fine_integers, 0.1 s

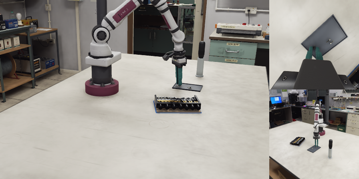R 350 219 23, 6 6 -100, 68 -73 0, 11. Camera 661 -1350 532, -32 89 -33, 94 34 1
35021,21948,2350,-28914,-11445,-1230,1099

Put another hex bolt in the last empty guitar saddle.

35017,21944,1878,-28989,-11272,-1228,1098
